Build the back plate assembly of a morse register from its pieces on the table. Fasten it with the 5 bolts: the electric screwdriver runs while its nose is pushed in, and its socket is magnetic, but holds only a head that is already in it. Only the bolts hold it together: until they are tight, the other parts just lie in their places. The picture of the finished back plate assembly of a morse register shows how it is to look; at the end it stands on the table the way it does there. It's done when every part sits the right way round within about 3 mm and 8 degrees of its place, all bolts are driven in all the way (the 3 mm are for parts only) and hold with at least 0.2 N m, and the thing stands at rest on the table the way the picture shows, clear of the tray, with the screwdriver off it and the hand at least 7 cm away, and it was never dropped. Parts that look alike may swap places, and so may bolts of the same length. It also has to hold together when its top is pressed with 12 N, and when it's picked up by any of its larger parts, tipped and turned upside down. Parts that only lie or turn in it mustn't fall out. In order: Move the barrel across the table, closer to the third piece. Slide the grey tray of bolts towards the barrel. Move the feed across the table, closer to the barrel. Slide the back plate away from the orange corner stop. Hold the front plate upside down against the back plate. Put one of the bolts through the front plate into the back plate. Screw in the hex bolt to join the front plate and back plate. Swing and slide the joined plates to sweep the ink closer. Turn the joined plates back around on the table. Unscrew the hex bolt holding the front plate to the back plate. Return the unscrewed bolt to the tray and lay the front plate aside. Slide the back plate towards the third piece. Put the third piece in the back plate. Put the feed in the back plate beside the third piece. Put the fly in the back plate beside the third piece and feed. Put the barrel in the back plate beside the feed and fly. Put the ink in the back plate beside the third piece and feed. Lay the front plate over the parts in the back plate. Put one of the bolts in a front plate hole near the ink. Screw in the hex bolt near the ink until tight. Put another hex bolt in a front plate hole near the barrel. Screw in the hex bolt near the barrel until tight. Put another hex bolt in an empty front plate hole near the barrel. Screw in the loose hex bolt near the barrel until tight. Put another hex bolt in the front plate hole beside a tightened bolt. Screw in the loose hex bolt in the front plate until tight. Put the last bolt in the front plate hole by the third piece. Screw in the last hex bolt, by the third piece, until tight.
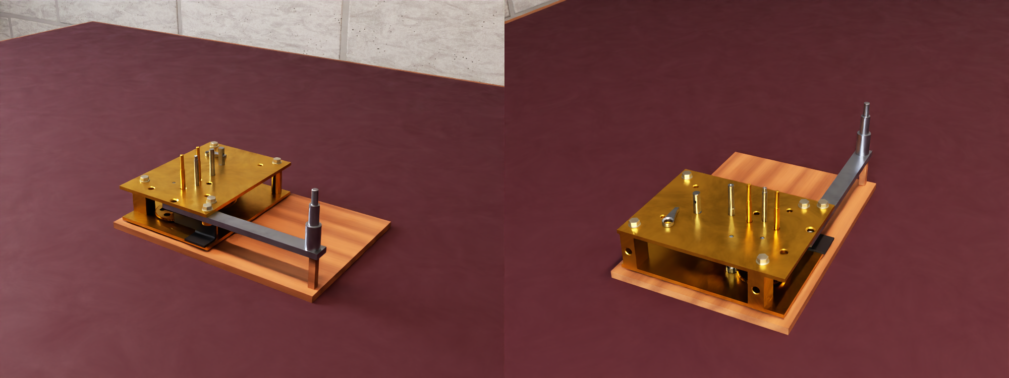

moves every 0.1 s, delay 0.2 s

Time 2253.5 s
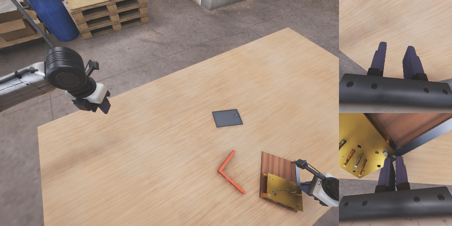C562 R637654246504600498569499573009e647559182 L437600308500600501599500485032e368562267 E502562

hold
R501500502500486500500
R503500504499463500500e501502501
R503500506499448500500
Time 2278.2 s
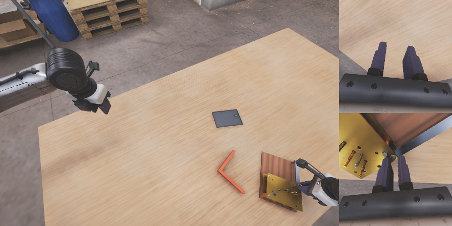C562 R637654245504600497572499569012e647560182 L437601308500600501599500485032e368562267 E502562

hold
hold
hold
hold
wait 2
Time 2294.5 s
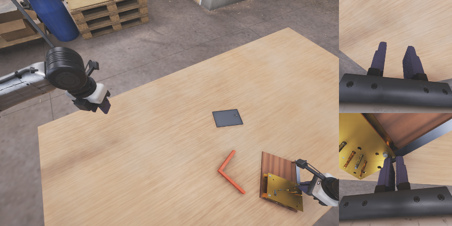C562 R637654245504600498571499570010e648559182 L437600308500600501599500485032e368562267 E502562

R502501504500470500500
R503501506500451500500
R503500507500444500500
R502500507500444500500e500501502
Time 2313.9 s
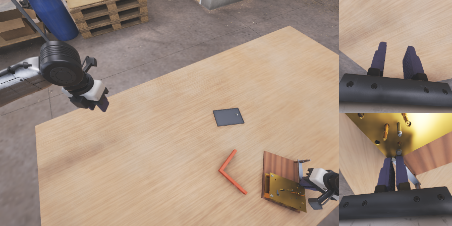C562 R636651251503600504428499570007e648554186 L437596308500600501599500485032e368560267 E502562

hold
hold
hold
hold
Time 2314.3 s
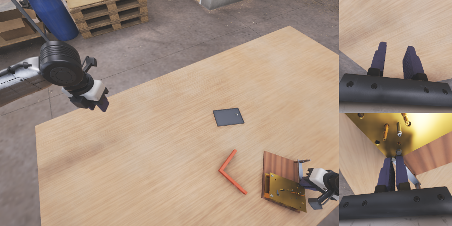C562 R636651251503600504428499570007e648554186 L437596308500600501599500485032e368560267 E502562

hold
R500503500
R500506500
R500508500
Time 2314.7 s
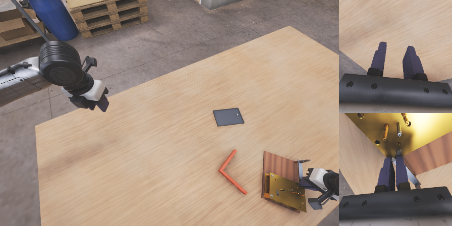C562 R636651251503600504428499570007e648554186 L437596308500600501599500485032e368560267 E502562

R500511500
R500513500
R500515499
R501515499501506498500
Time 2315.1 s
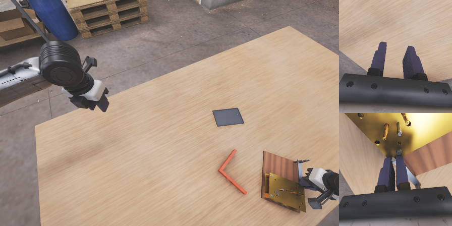C562 R636651251502600504428499570007e648554186 L437597308500600501599500485032e368560267 E502562

R502515498501514498500
R502515498501518498500
R502516497500519498500
R502516497500519498500
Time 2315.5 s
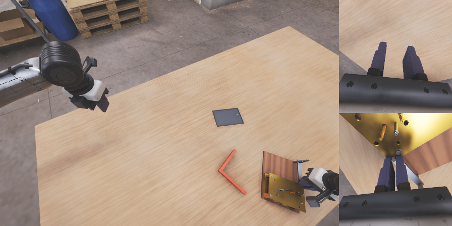C562 R636651250502600503435499576007e648554186 L437597308500600501599500485032e368561267 E502562

R501515497501520498500
R501515497501520498500
R501516497500519498500
R501516497500519498500
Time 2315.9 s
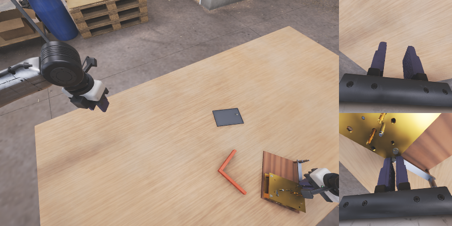C562 R637651250502600502459499591007e647554186 L437597308500600501599500485032e368560267 E502562

R501516497500519498500
R501515497500519498500
R500516497500520498500
R500516497500520498500
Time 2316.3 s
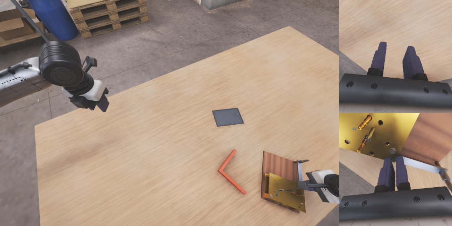C562 R637651249503600501485499599007e647554186 L437597308500600501599500485032e368560267 E502562

R500516497500519498500
R500515497500519498500
R500515497499520498500
R499516497499520498500
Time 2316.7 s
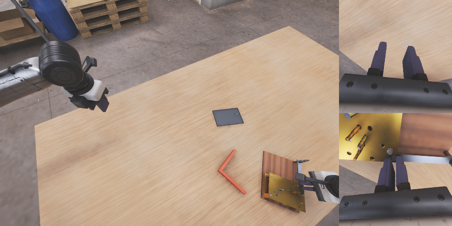C562 R637651248503600500513499599007e647554185 L437597308500600501599500485032e368560267 E502562

R499516497499519498500
R499516497499519498500
R499516497499520498500
R499516497499521498500
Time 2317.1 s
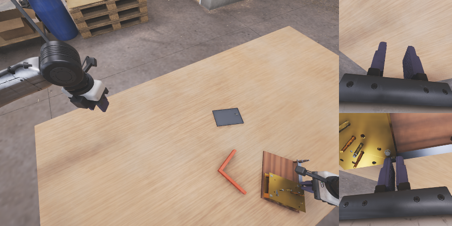C562 R637651247502600500539499592007e647553185 L437597308500600501599500485032e368560267 E502562

R498516497498520498500
R499516498498513498500
hold
hold
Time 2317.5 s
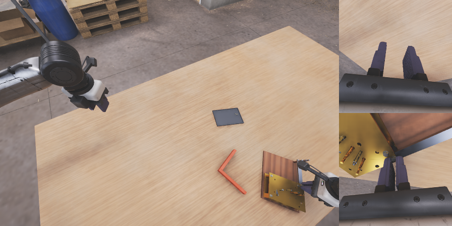C562 R637651246502600499563500578007e647553184 L437597308500600501599500485032e368560267 E502562

hold
Re503487529
hold
hold
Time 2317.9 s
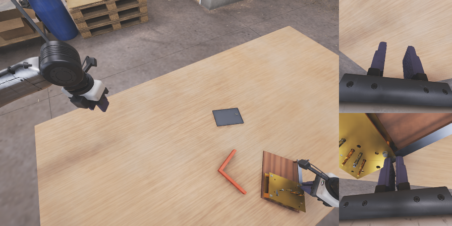C562 R637651246502600499566500575006e647553184 L437597308500600501599500485032e368560267 E502562

hold
hold
hold
hold
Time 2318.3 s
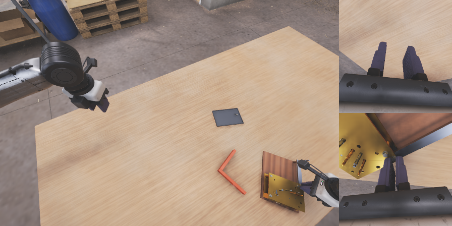C562 R637651246502600499566500575006e647548190 L437597308500600501599500485032e368561267 E502562

hold
hold
hold
hold
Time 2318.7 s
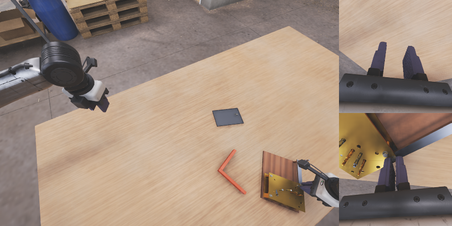C562 R637651246502600499566500575006e647548190 L437597308500600501599500485032e368561267 E502562

hold
hold
hold
R500515500
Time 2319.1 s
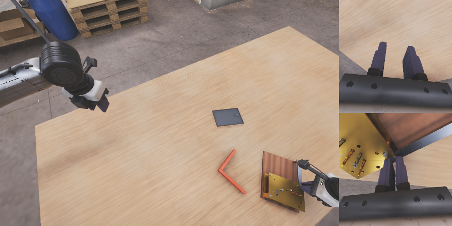C562 R637651246502600499566500575006e647548190 L437597308500600501599500485032e368561267 E502562

R500513500
R500510500
R500507499
R500505499499501498514
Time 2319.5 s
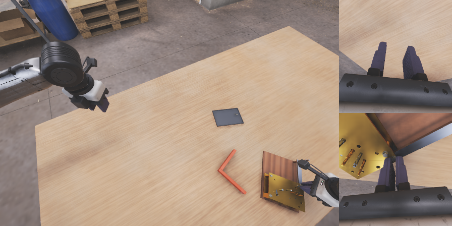C562 R637651246502600499566500575006e647548190 L437597308500600501599500485032e368561267 E502562

R500503499499501498506
R500501499
R500499499
R500497500
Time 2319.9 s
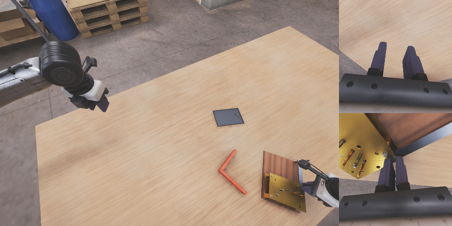C562 R637651245503600498567499575008e647547190 L437597308500600501599500485032e368560267 E502562

R500498501500500500500
hold
hold
hold
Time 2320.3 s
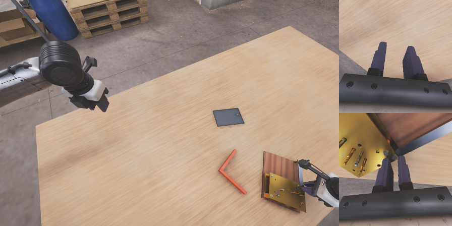C562 R637650245504600498567499574012e647547189 L437597308500600501599500485032e368560267 E502562

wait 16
R500500500500499500500
R501501502500485500500
R503502505500465500500
R503502506500453500500
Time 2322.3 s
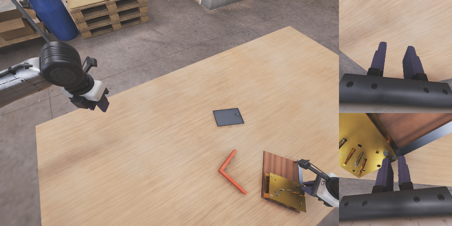C562 R637651245504600498566499575012e647547190 L437597308500600501599500485032e368561267 E502562

R502501506500450500500
R501500507500449500500
R500500507500449500500
R498500507500449500500
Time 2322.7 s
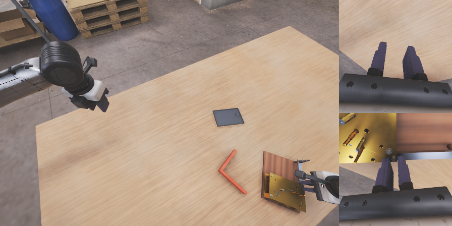C562 R638651248505600500512499599012e647547191 L437597308500600501599500485032e368561267 E502562

R497500506500450500488
R497501504500465500500
R498501502500485500500
hold
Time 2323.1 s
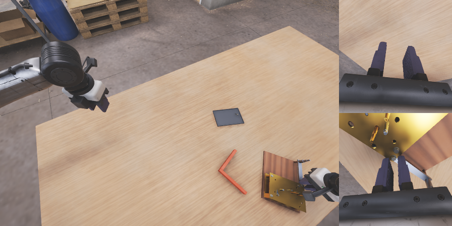C562 R637651250503600503441499580012e648547193 L437597308500600501599500485032e368561267 E502562

hold
R500500500500500500500
hold
hold
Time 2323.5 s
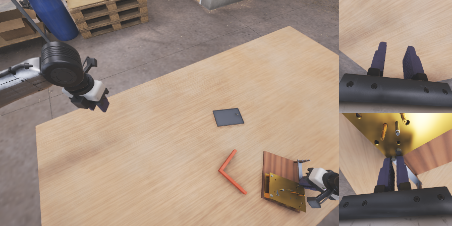C562 R636651251503600504430499572007e648547193 L437597308500600501599500485032e368561267 E502562

hold
hold
hold
hold
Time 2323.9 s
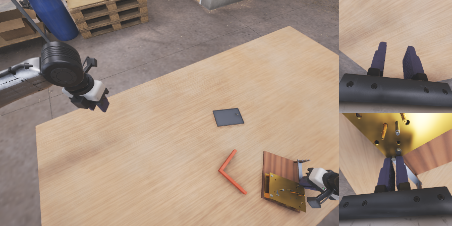C562 R636651251503600504430499572007e648547193 L437597308500600501599500485032e368561267 E502562

hold
hold
R500501500
R500504500
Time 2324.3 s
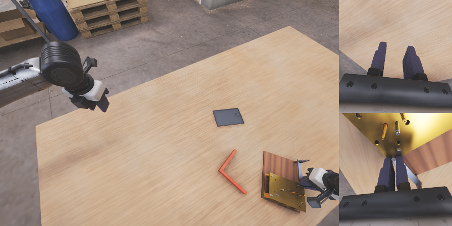C562 R636651251503600504430499572007e648547193 L437597308500600501599500485032e368561267 E502562

R500507500
R500510500
R500513500
R500514500
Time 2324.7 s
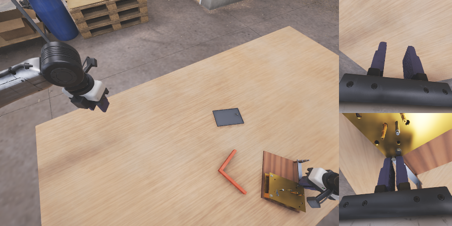C562 R636651251503600504430499572007e648547193 L437597308500600501599500485032e368561267 E502562

R501515499501504499500
R501516498501512499500
R502516498501518498500
R501516497501520498500
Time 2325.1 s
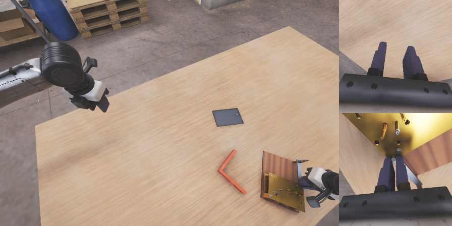C562 R636652251501600503431499573007e647548193 L437597308500600501599500485032e368561267 E502562

R501516497501520498500
R501516497501520498500
R500516497500520498500
R500516497500520498500
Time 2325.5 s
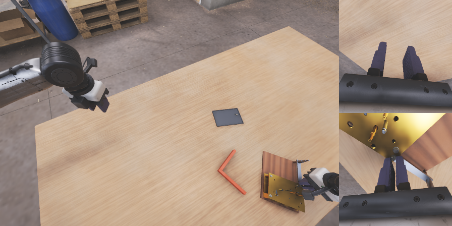C562 R637651250502600502453499588007e647548193 L437597308500600501599500485032e367561267 E502562

R499516497500520498500
R499516497501520498500
R498516497500520498500
R498516497500520498500
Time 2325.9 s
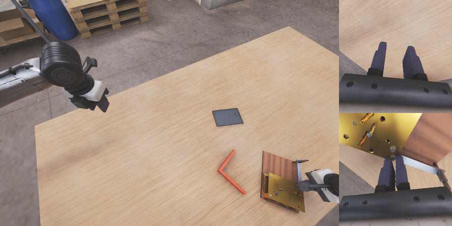C562 R638651249502600501479499598006e647547193 L437597308500600501599500485032e367561267 E502562

R498516497500520498500
R497517497500520498500
R497516498500520498500
R496517498499521498500
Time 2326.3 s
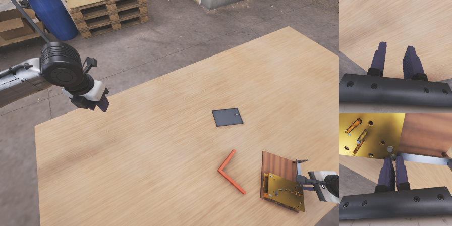C562 R638651248503600501506499600006e647547192 L437597308500600501599500485032e367561267 E502562

R496516498499521498500
R495517499500520498500
R495517499500520498500
R494516500499520499500
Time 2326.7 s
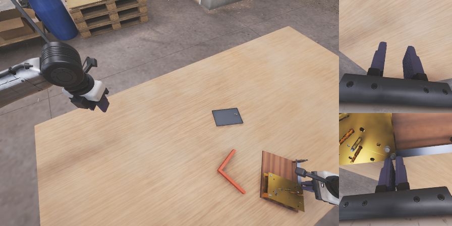C562 R638651247503600499534500594005e647547192 L437597308500600501599500485032e367561267 E502562

R494516501499520499500
R496501502500500500500
hold
R496502502
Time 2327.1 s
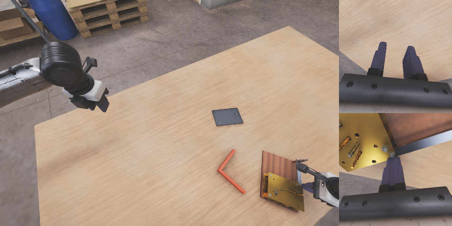C562 R638651246503600499551500586000e647546191 L437597308500600500599500485032e367561267 E502562

hold
hold
hold
R497501501
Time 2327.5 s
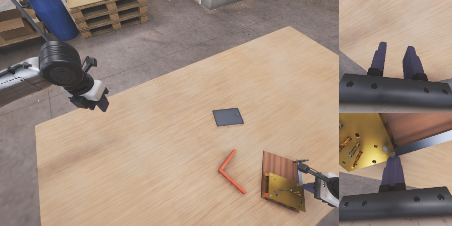C562 R638651246504600498551500586000e647546191 L437597308500600501599500485032e368560267 E502562

R498501501
hold
hold
R499500501
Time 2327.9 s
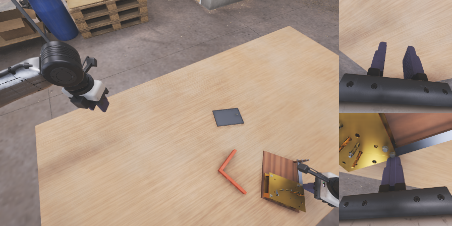C562 R638651246504600498551500586000e647546191 L437597308500600501599500485032e368560267 E502562

R499498500
R499495500
R499493501
R499493501500500500514
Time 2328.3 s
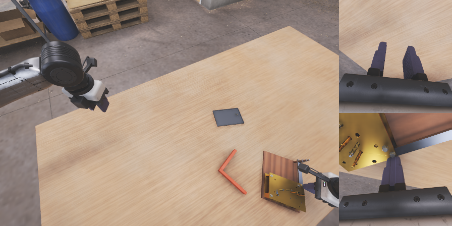C562 R639651245503600498551500586000e647545191 L437597308500600501599500485032e368561267 E502562

R499495500500500500512
R500496500
R501496500
R501496500
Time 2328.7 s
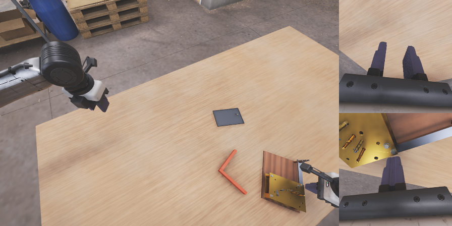C562 R638648246503600499551500586003e646544190 L437597308500600501599500485032e368561267 E502562

hold
hold
hold
hold
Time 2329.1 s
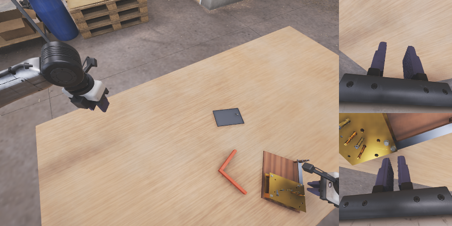C562 R638647246503600499551499586012e646543189 L437597308500600501599500485032e368561267 E502562

R500500500
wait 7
R500498500500500500520
R499493500
R499486500
R500481500
R501479500
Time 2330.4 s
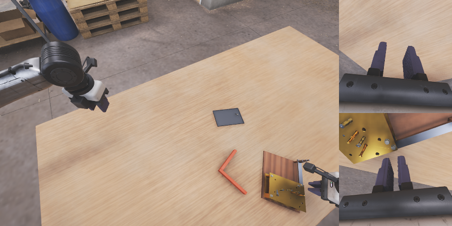C562 R638645246503600499551500586012e646542189 L437597308500600501599500485032e368561267 E502562

R501481500
R500486500
hold
hold
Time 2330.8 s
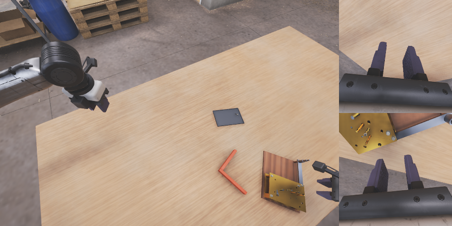C562 R638636246503600499551499586032e644537186 L437597308500600501599500485032e368561267 E502562

hold
hold
R500500500
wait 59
R500502501500494500480
R500507503500481500500
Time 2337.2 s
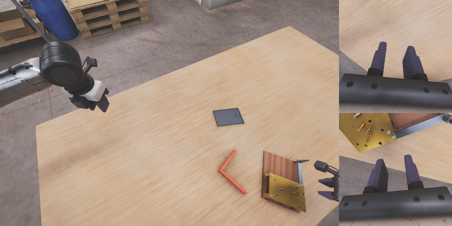C562 R638635246503600499551500586032e643536185 L437597308500600501599500485032e368561267 E502562

R499512504500467500500
R498515506500458500500
R498516507500453500500
R498516507500451500500
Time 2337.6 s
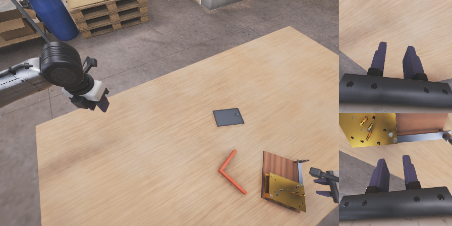C562 R638639247504600500518500598022e644537187 L437597308500600501599500485032e368561267 E502562

R497516506501452500500
R497515506501454500500
R497513505500462499500
R498510503500477499500
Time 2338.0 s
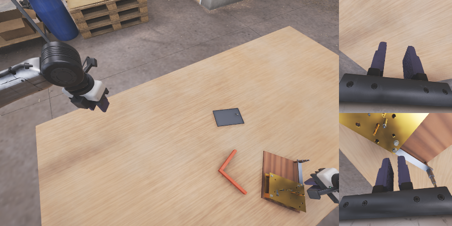C562 R636646250503600503450499587012e646542191 L437597308500600501599500485032e368561267 E502562

R499507502500490500500
hold
hold
hold
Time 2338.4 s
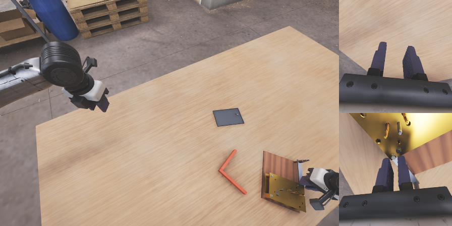C562 R636650251502600504426499568012e647545193 L437597308500600501599500485032e368561267 E502562

R500500500
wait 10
R500501500
R500502500499500499500
R500503500
R500504500499500499500
